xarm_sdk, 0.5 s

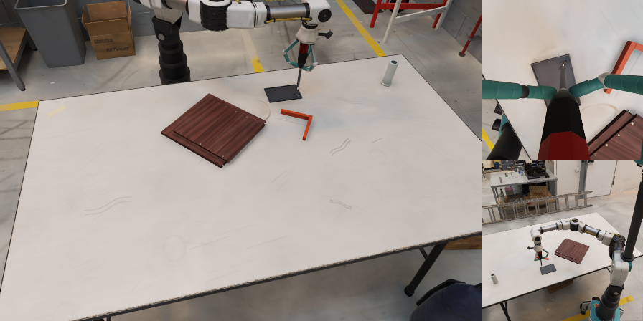R 683 -119 890, -4 -3 -100, -18 -98 3, 18, tips 0 -14 166, 14 7 166, -14 7 166. Base. Camera 903 -1390 1783, -23 61 -76, 93 36 1
arm.set_servo_cartesian([683.4, -119.2, 889.5, 178.2, 2.0, -10.7])
arm.set_gripper_position(87)
arm.move_thumb(0.0, -14.3, 166.3)
arm.move_index(14.0, 7.3, 166.3)
arm.move_middle(-14.1, 7.3, 166.2)
base.move(0.0, 0.0, 0.0)

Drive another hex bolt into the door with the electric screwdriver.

arm.set_servo_cartesian([619.2, -222.2, 890.2, 178.7, 5.5, -10.7])
arm.set_gripper_position(16)
arm.move_thumb(0.0, -4.3, 161.0)
arm.move_index(-0.8, 0.2, 157.3)
arm.move_middle(3.8, -2.0, 154.2)
base.move(0.1, -0.3, 0.0)
